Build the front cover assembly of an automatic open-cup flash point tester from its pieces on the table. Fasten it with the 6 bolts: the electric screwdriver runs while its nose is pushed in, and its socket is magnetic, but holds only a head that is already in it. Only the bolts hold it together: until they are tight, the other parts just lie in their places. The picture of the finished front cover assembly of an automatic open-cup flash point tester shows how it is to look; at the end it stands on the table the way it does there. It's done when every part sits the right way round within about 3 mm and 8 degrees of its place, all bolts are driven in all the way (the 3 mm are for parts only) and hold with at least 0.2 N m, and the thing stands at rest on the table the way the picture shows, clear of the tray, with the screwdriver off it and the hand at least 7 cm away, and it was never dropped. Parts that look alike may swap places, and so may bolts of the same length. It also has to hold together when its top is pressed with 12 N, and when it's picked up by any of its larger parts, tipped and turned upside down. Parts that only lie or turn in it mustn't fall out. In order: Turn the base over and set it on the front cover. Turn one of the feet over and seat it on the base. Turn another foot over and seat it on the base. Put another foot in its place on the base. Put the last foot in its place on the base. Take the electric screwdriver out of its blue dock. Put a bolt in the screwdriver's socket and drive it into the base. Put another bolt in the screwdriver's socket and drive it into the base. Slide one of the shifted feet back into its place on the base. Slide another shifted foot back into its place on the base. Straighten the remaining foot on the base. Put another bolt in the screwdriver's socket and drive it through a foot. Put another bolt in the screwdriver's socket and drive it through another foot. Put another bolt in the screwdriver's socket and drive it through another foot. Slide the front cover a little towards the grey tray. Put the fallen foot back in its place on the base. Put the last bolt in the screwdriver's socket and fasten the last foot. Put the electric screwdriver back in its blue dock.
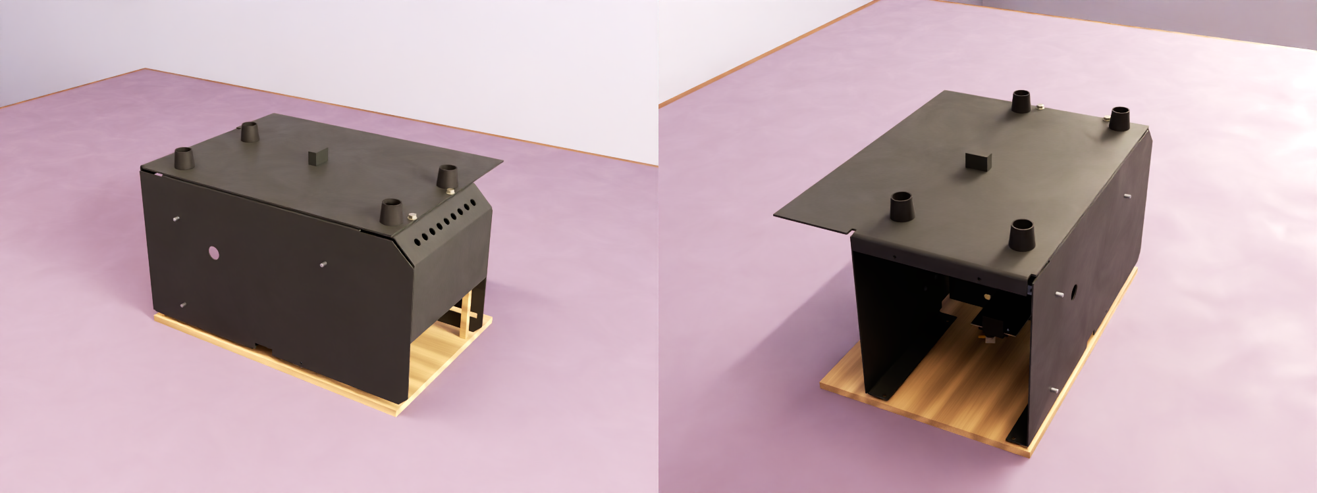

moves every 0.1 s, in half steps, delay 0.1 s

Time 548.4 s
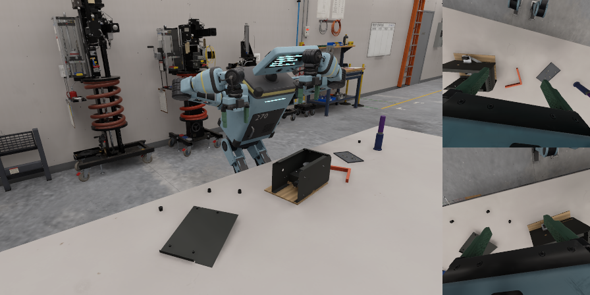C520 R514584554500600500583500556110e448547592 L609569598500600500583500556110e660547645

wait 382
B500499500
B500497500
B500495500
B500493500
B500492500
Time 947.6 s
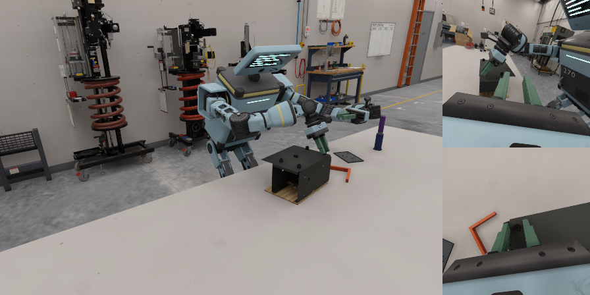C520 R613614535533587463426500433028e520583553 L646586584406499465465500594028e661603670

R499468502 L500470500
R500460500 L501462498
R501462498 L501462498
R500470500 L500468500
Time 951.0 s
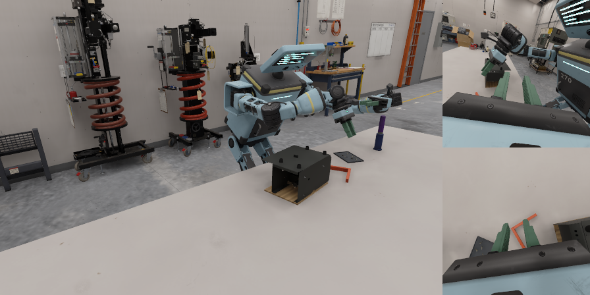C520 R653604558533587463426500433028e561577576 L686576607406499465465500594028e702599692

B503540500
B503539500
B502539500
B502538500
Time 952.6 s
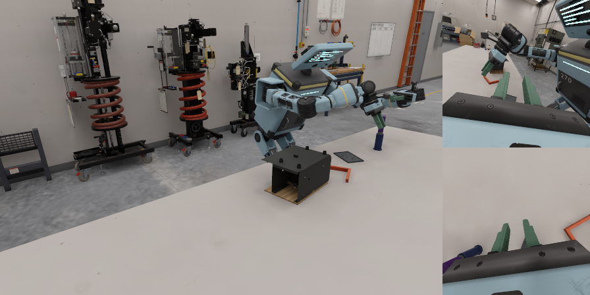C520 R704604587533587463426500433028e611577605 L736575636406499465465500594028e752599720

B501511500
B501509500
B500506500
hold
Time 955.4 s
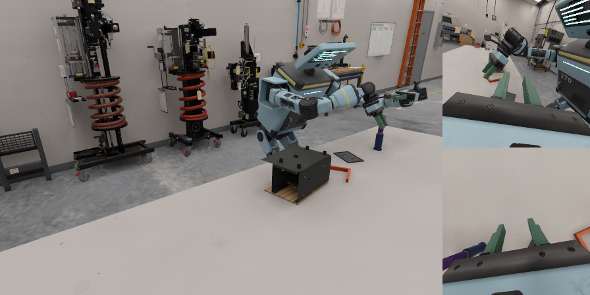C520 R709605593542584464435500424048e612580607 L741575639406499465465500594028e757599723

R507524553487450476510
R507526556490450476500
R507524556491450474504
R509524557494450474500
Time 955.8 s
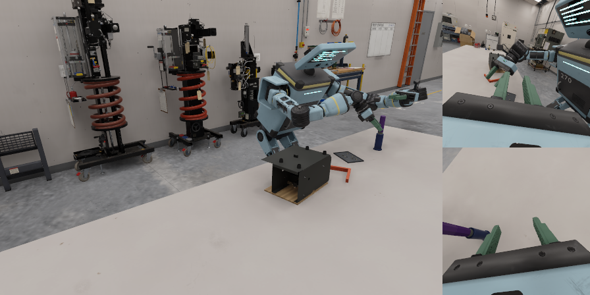C520 R711611605566571477466500406068e601590604 L741575639406499465465500594028e757599723

R508524559497450473500
R507522561499450473500
R507522563504450473500e472524505
R511522561505452475500
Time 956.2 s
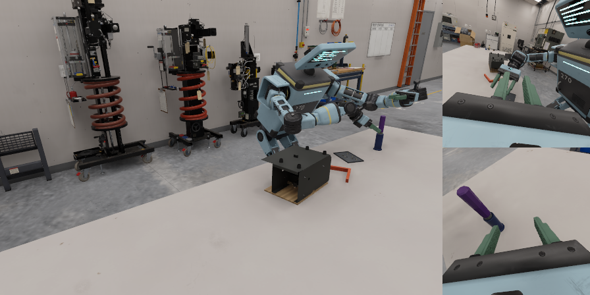C520 R712616618583556503503500400072e592599605 L741575639406499465465500594028e757599723

R514518554506456477500
R518514541505466482500
R520506531503478485500
R516504519503488492500
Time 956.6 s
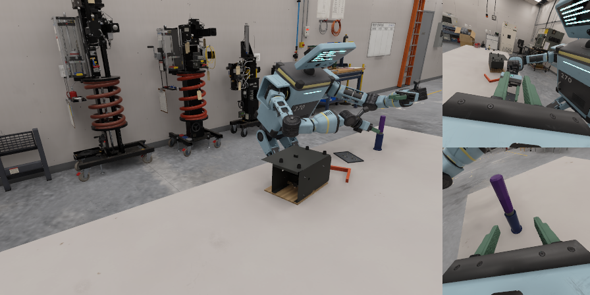C520 R715619629586541532534501406072e592604607 L741575639406499465465500594028e757599723

R513500509501494498500
hold
R502500501
hold
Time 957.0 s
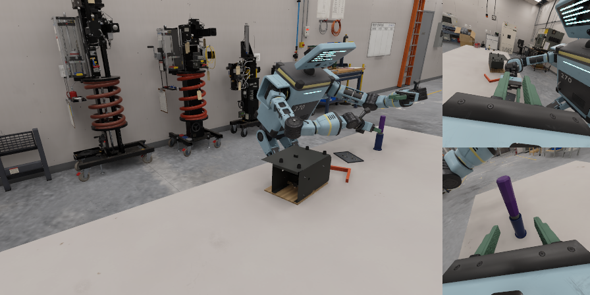C520 R718620632585538537540501408072e595606609 L741575639406499465465500594028e757599723

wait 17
R502500501500500500495
R505500503
R512500508500500500491
R524500514
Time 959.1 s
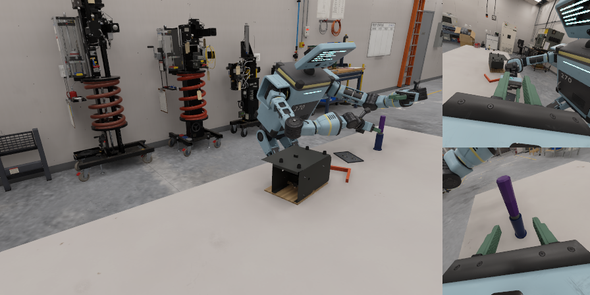C520 R719620632585538537540501408067e595606609 L741575639406499465465500594028e757599723

R534498518500500500495
R537498521
R537500521498500499496
R534500518
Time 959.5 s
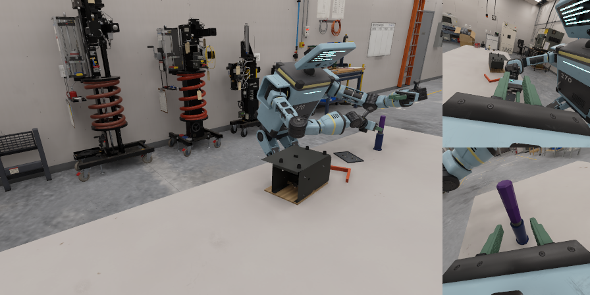C520 R725620636585538537540501408057e602606610 L741575639406499465465500594028e757599723

R530498516500502500495
R529498515
R527500514500500500500
R525500510
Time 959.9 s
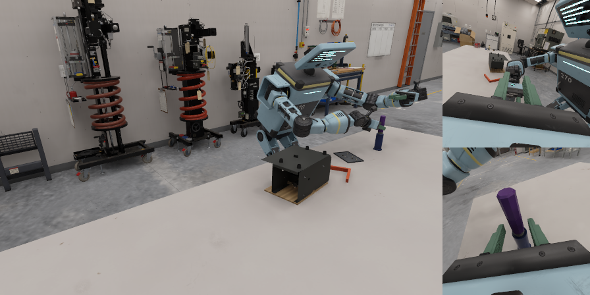C520 R732619640585538537540500408048e609605613 L741575639406499465465500594028e757599723

R522500510
R517500507
R511500505500500500503
R506500502
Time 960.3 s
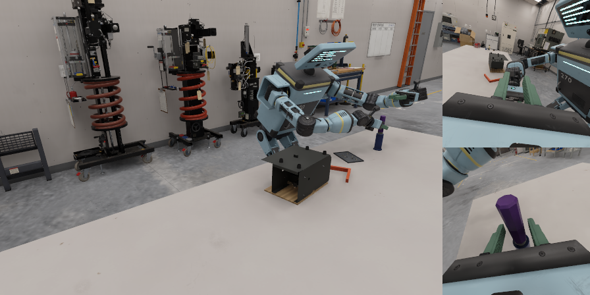C520 R737620642585538537540500408048e613605615 L741575639406499465465500594028e757599723

R502500501500500500495
hold
hold
hold
hold
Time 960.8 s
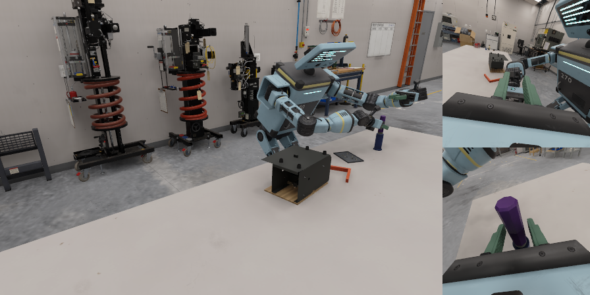C520 R737620642585538537540500408046e614605615 L741575639406499465465500594028e757599723

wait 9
R500500500500500500460
R500500500500500500460
R500500500500500500462
hold
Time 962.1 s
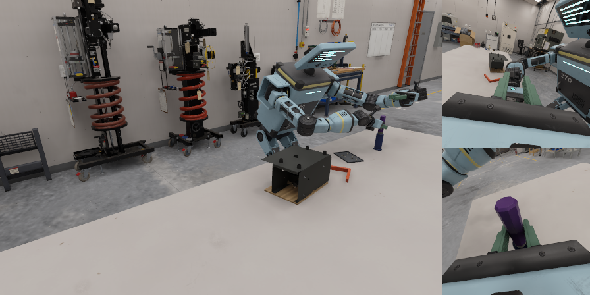C520 R737620642585538537540500408029e614605615 L741575639406499465465500594028e757599723

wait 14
R500496500
R500486500
R500466500
R500438500e504462483
R500418500
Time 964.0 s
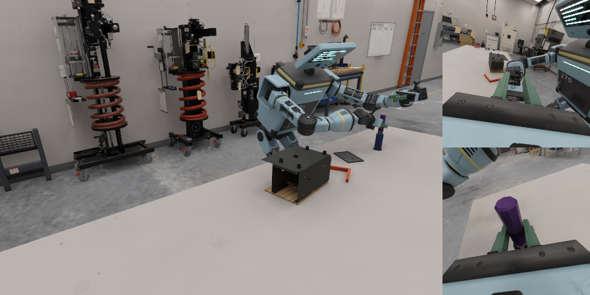C520 R738617642585538537540500408029e614603614 L741575639406499465465500594028e757599723

R501404498
R499398497
R497396501
R499402502
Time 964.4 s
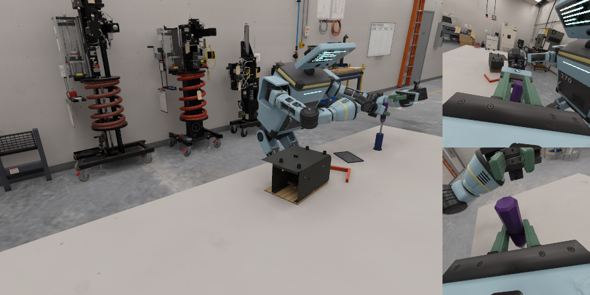C520 R738597642585538537540500408029e616592611 L741575639406499465465500594028e757599723

R500412500
R501432498
R501464498
R502492501
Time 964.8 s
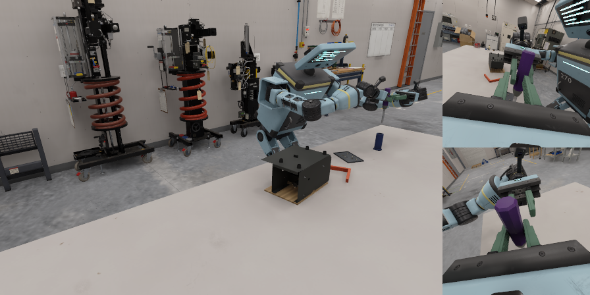C520 R737578642585538537540500408029e618582610 L741575639406499465465500594028e757599723

R500506500
R500508500
hold
hold
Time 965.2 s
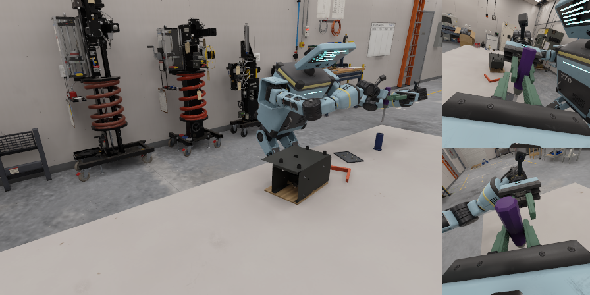C520 R738578642585538537540500408029e619582610 L741575639406499465465500594028e757599723

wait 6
B500499500
B500496500
B500493500
B499490500
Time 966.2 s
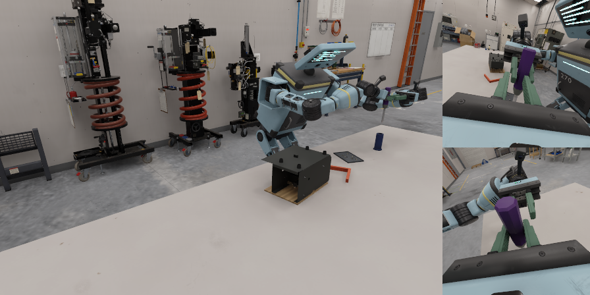C520 R737578642585538537540500408029e618582609 L740575638406499465465500594028e757599723

B499488500
B499485500
B499482500
B499479499
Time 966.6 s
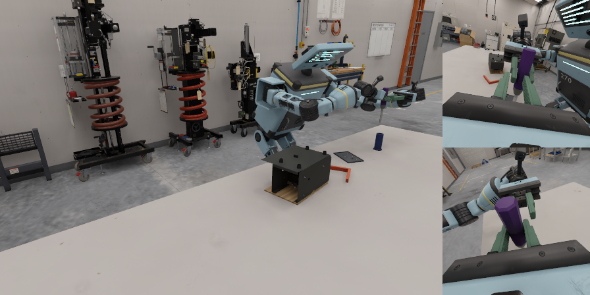C520 R732578639585538537540500408029e614582607 L735575635406499465465500594028e752599720

B499477499
B499475500
B499472500
B498470500
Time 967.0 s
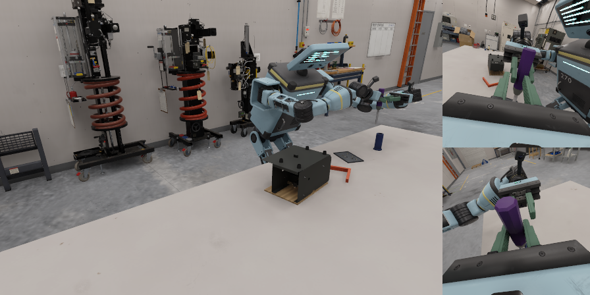C520 R723578633585538537540500408029e605582602 L726575630406499465465500594028e744599715

B498468499
B498467499
B498465499
B498464500
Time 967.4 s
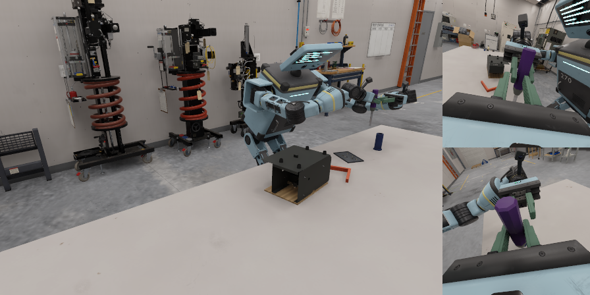C520 R712578627585538537539500408029e593582595 L715575623406499465465500594028e732599708

B499463500
B498462500
B498461499
B498461499
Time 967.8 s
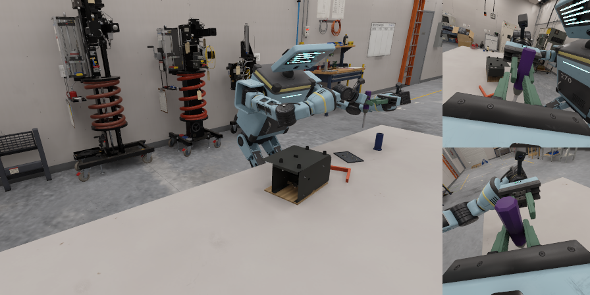C520 R698578618585538537539500408029e579582586 L701576615406499465465500594028e718599699

B498461499
B498461500
B498461500
B498461499
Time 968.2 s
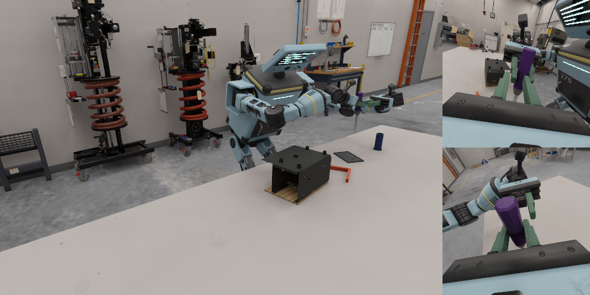C520 R683578609585538536539500408029e564582578 L686575606406499466466500594028e703599690

B498462499
B498463500
B498464500
B498466499
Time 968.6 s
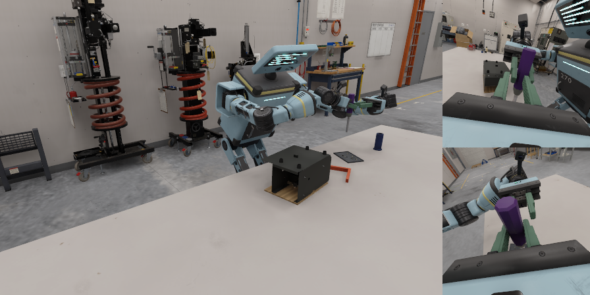C520 R666578600585538536539500408029e549582569 L670575596406499466466500594028e689599682

B498467499
B499469500
B499471500
B499473499
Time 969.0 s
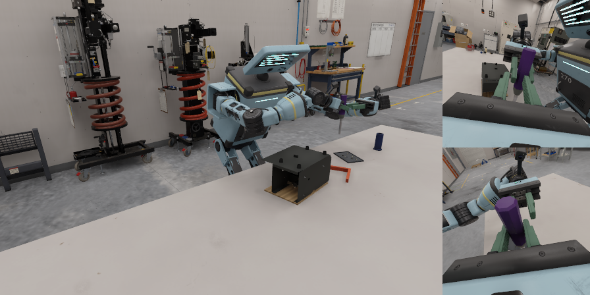C520 R654578592585538536539500408029e536582562 L657575589406499466466500594028e676599674

B499475499
B499478500
B499480500
B499483500
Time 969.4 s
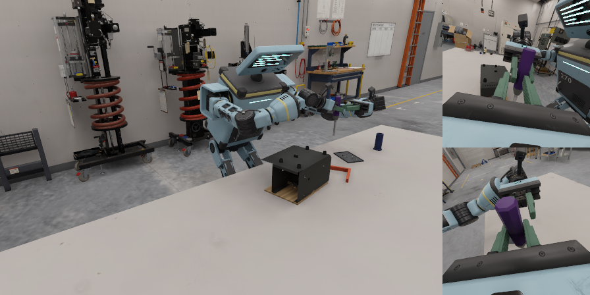C520 R645578587585538536539500408029e527582556 L648575583406499466466500594028e667599668

B499486500
B499489500
B499491500
B500494500
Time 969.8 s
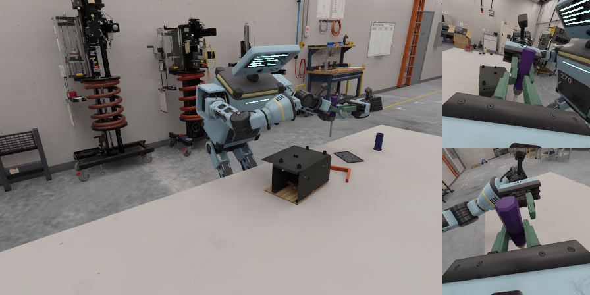C520 R640578584585538536539500408029e521582553 L643575581406499466466500594028e661599665

hold
hold
hold
hold
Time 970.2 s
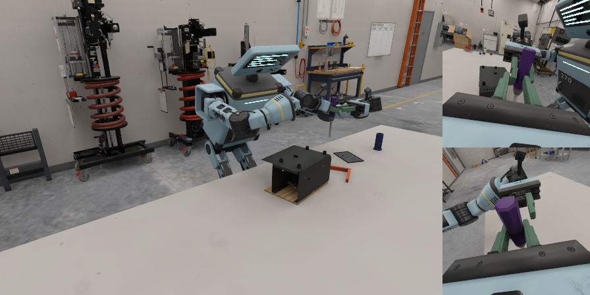C520 R639578583585538536539500408029e520582552 L642576580406499466466500594028e660599664

hold
hold
hold
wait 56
L502506504501500496515
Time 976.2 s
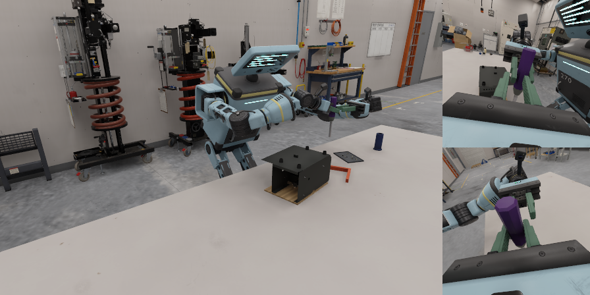C520 R639578583585538536539500408029e520582552 L642575580406499466466500594028e660599664

L505514506504500488500
L513530514509500477530
L520552524515500461500
L526566533519500452518
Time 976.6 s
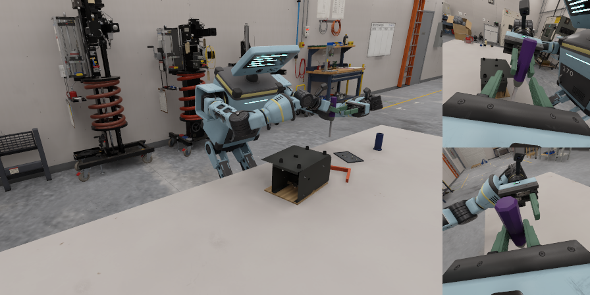C520 R639578583585538536539500408029e520582552 L644581582407513466466500594058e661597666

L530572538520500446500
L531574539520500443518
L534574538521500442500
L534572538521500442511
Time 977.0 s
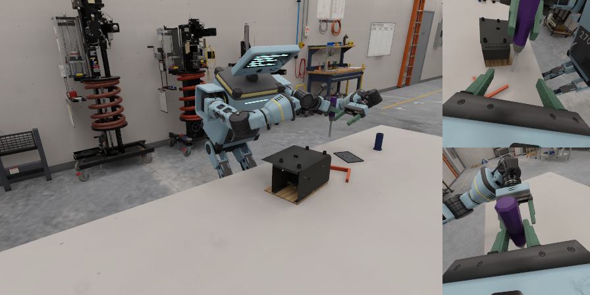C520 R639578583585538536539500408029e520582552 L651597590421553471466500594091e665592673

L538570541521500442500
L540570540523500443500
L540568540523500443500
L539564539520500443500
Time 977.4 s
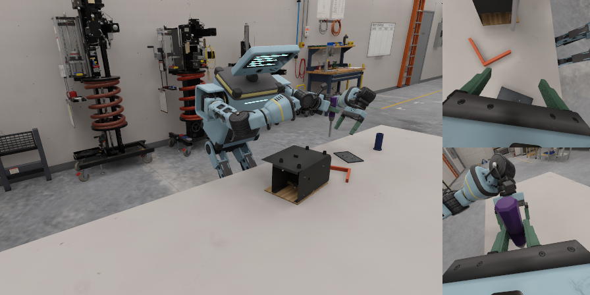C520 R639578583585538536539500408029e520582552 L659612599451586483466500594100e667588679

L540562537519500445500
L535554534519500452500
L528544527515500461500
L521532519511500471500
